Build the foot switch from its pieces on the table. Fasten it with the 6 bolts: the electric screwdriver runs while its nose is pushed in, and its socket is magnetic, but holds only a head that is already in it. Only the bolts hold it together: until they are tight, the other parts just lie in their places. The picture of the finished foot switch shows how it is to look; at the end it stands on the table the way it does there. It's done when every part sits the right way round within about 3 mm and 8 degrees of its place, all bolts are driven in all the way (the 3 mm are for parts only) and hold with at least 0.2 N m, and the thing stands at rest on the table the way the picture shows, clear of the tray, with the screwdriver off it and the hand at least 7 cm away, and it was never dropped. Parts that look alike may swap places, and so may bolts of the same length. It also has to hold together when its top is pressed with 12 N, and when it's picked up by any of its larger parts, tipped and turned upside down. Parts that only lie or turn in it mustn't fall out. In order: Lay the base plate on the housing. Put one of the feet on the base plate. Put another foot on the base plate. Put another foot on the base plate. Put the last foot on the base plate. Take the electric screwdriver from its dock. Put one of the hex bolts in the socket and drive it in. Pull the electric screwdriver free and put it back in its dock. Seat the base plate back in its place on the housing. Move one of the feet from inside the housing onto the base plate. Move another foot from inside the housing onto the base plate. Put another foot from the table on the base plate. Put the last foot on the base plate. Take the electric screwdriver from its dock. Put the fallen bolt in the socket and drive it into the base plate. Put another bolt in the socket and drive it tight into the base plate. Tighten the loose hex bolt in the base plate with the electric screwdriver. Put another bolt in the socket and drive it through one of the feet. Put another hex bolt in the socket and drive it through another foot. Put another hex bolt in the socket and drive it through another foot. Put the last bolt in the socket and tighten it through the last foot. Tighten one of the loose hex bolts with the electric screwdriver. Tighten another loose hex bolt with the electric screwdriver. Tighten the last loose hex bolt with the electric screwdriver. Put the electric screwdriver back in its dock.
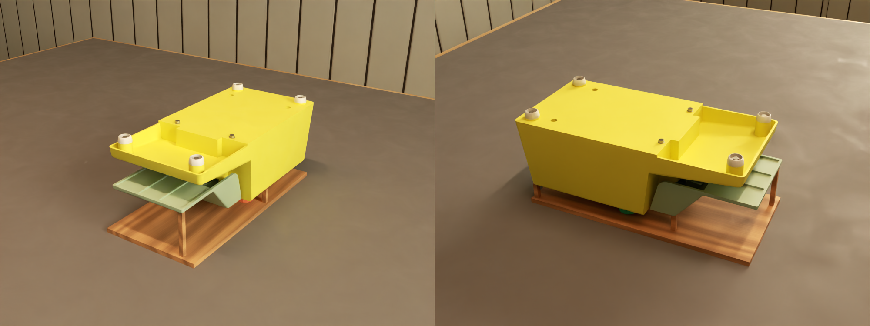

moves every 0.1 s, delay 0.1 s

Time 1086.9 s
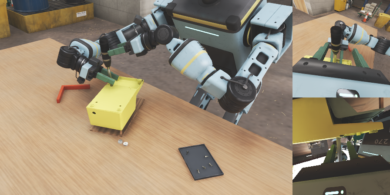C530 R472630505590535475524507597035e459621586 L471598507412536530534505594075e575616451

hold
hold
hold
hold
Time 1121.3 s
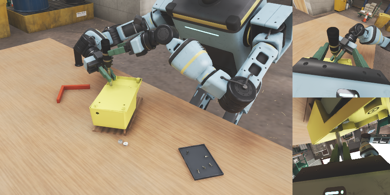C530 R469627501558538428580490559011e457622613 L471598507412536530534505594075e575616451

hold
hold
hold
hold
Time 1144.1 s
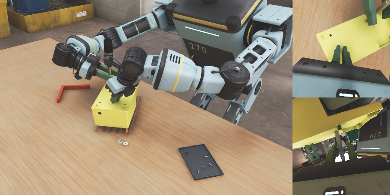C530 R472626505592538490515489598032e459613576 L473635475464586536571500570008e568604452

hold
hold
hold
hold
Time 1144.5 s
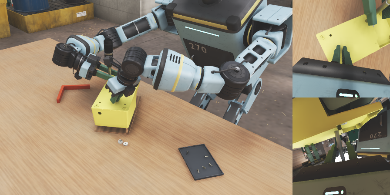C530 R472626505592538490515489598032e459613576 L473635475464586536571500570008e568604452

hold
hold
hold
hold
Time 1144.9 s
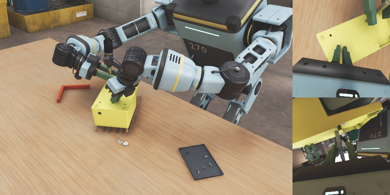C530 R472626505592538490515489598032e459613576 L473635475464586536571500570008e568604452

hold
R499501499500502500500
R498501499500505501500
R498503498500509502500
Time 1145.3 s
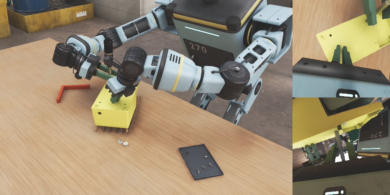C530 R472626504592538488517489598032e458613577 L473635475464586536571500570008e568604452

R497504498499513503500
R497504497499516503500
R497503497500518502500
R497503497500518501500
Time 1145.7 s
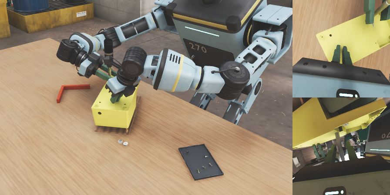C530 R471627504586542470537491593032e456616587 L473635475464586536571500570008e568604452

R497502497500518501500
R497501496499518502500
R497501496500517502500e498499529
R497501497500517501500
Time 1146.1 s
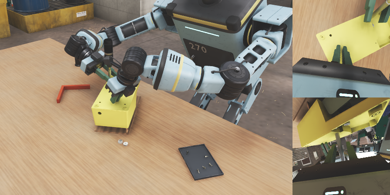C530 R470627503573544448561493579032e456619600 L473635475464586536571500570008e568604452

R497501497500518501500
R497501497500518502500
R496501498500517502500
R496501498500517501500
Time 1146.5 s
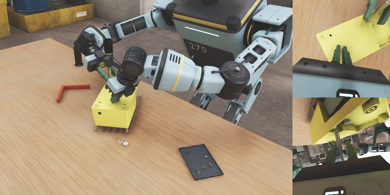C530 R470627502556546431579495561032e455618612 L473635475464586536571500570008e568604452

R497501497500518501500
R497501497500518502500
R496501498500517502500
R495500499499517502500
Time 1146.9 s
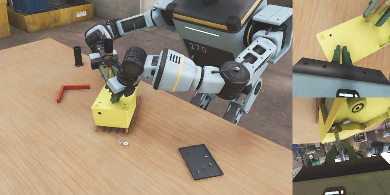C530 R468627501535547419593497538032e456615620 L473635475464586536571500570008e568604452

R496501499500518502500
R497501499500518501500
R497501498500517501500
R497501499500515501500
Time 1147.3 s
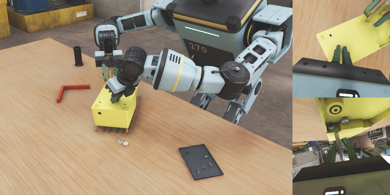C530 R467627501511546412599500513032e456613625 L473635475464586536571500570008e568604452

R496500499500512501500
R497500499500507501500
R498501499500503500500
hold
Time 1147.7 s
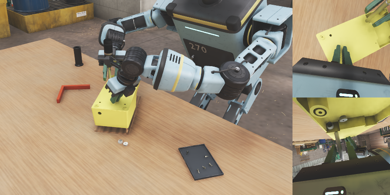C530 R467627501498546411600502498032e457615624 L473635475464586536571500570008e568604452

hold
hold
hold
hold
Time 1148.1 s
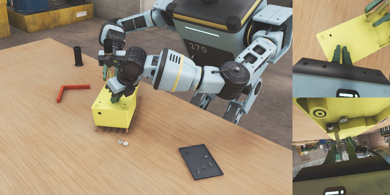C530 R467627501497546411600501498032e457615624 L473635475464586536571500570008e568604452

hold
hold
hold
hold
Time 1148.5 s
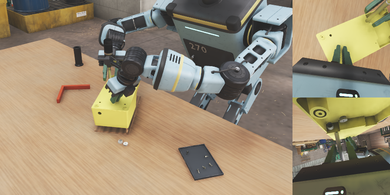C530 R467627501498546411600501498032e457615624 L473635475464586536571500570008e568604452

hold
hold
hold
hold
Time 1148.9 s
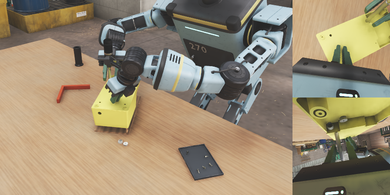C530 R467627501498546411600501498032e457615624 L473635475464586536571500570008e568604452

hold
hold
hold
hold
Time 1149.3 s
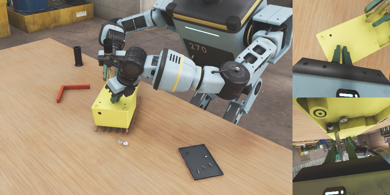C530 R467627501497546411600501498032e457615624 L473635475464586536571500570008e568604452

hold
hold
hold
hold
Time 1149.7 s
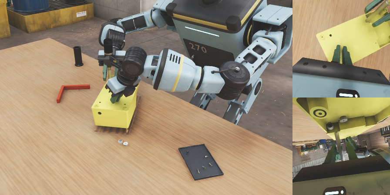C530 R467627501497546411600501498032e457615624 L473635475464586536571500570008e568604452

hold
hold
hold
hold
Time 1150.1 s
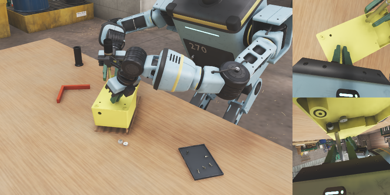C530 R467627501497546411600501498032e457615624 L473635475464586536571500570008e568604452

hold
hold
hold
hold
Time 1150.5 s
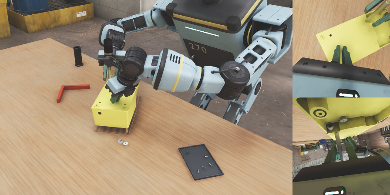C530 R467627501497546411600501498032e457615624 L473635475464586536571500570008e568604452

hold
hold
hold
R497501498500500501500
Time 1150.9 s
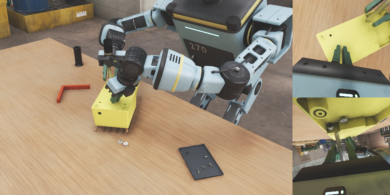C530 R467627501498546411600501498032e457615624 L473635475464586536571500570008e568604452

R496502498500500502468
hold
hold
hold
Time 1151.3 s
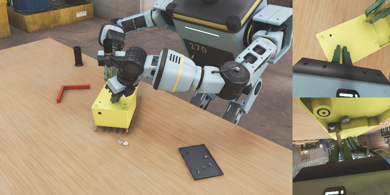C530 R466627500497546411600503498011e457616624 L473635475464586536571500570008e568604452

hold
hold
hold
hold
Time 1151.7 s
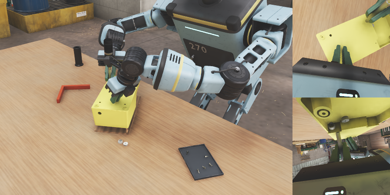C530 R466627501497546411600503498011e457615624 L473635475464586536571501570008e568604452

hold
hold
hold
hold
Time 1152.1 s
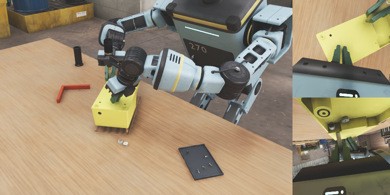C530 R466627501497547412600503498011e457615624 L473635475464586536571501570008e568604452

hold
R500502498500494500500e498492501
R502502497500487500500
R502502498500484500500
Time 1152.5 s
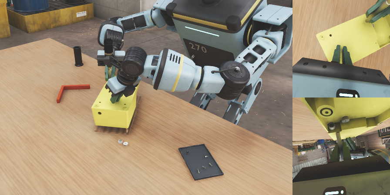C530 R466627501502547412600503504011e456614625 L473635475464586536571501570008e568604452

R502502499499483500500
R502502499499482500500
R502502499500482500500
R502502499500482500500
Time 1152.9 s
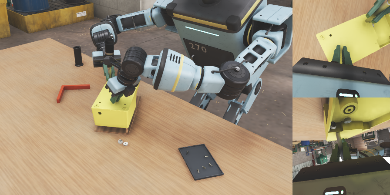C530 R468627501525547415595503530011e455611624 L473635475464586536571501570008e568603452

R503502499500483500500
R503502499499483500500
R503502499499482500500
R503502499500482500500
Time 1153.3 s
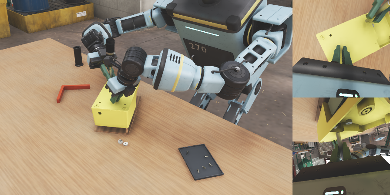C530 R469627502546547425585503553011e455613619 L473635475464586536571501570008e568603452

R503502499500482500500
R503502500499482499500
R503502500499482499500
R503502500500482500500
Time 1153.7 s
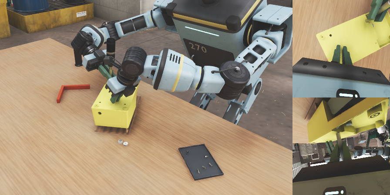C530 R469627503564547439568503574011e454615610 L473635475464586536571500570008e568603452

R504502501500482500500
R503502501500482499500
R503502502500482499500e501495473
R503502502500482500500
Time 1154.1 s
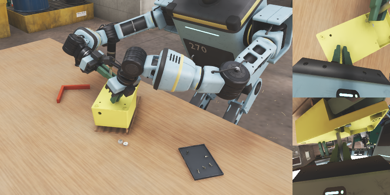C530 R470627504578547459546502589011e454615599 L473635475464586536571500570008e568603452

R503502502500482500500
R503502502500481499500
R503502502501482499500
R502503502501487500500
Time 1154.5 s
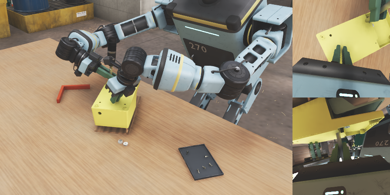C530 R471627505586547481521503598011e455612587 L473635475464586536571500570008e568603452

hold
hold
hold
hold
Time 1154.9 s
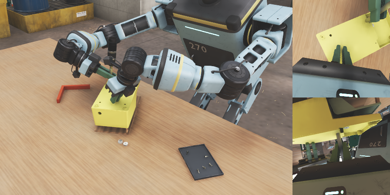C530 R471627506587547487513503599011e456611581 L473635475464586536571500570008e568603452

hold
R502502500
hold
hold
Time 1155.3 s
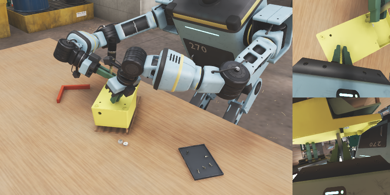C530 R471627506587547487513503599011e456611581 L473635475464586536571500570008e568603452

hold
hold
hold
hold
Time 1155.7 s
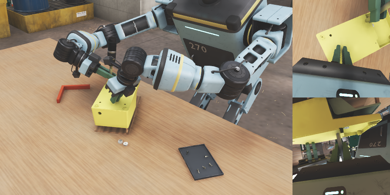C530 R471627506587548487513503599011e456610581 L473635475464586536571500570008e568603452

hold
hold
hold
hold
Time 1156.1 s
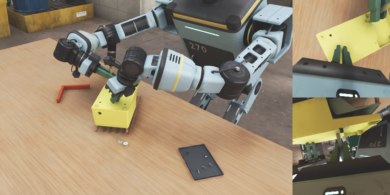C530 R471627506587547487513503599011e456610581 L473635475464586537571500570008e568603452

hold
hold
hold
hold
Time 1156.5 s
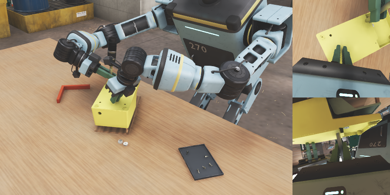C530 R471627506587547487513503599011e456611581 L473635475464586536571500570008e568603452

hold
hold
hold
hold
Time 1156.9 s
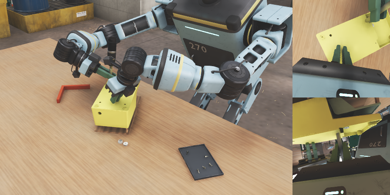C530 R471627506587548487513503599011e456610581 L473635475464586537571500570008e568603452

hold
hold
hold
hold
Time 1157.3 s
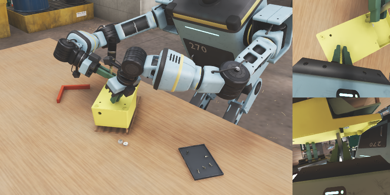C530 R471627506587547487513503599011e456610581 L473635475464586536571500570008e568603452

hold
hold
hold
hold
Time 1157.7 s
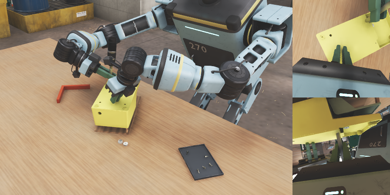C530 R471627506587547487513503599011e456611581 L473635475464586536571500570008e568603452

hold
hold
hold
hold
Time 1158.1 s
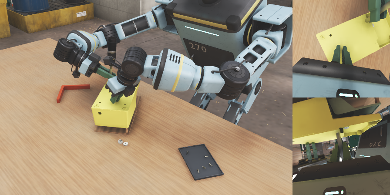C530 R471627506587547487513503599011e456610581 L473635475464586536571500570008e568603452

hold
hold
hold
hold
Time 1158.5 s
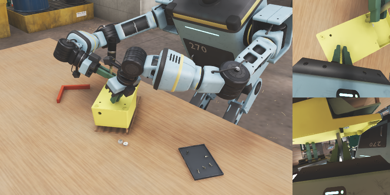C530 R471627506587547487513503599011e456610581 L473635475464586537571500570008e568603452

hold
hold
hold
R502502500501499499521
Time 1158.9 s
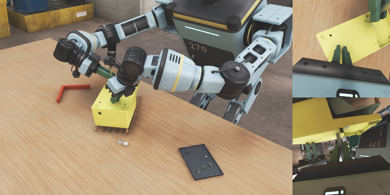C530 R471627506587548487513503599011e456610581 L473635475464586537571500570008e568603452

hold
hold
hold
hold
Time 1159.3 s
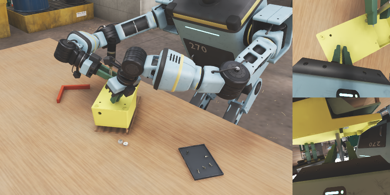C530 R471627506587547488512502599032e456611581 L473635475464586536571500570008e568603452

hold
R499501499
hold
hold
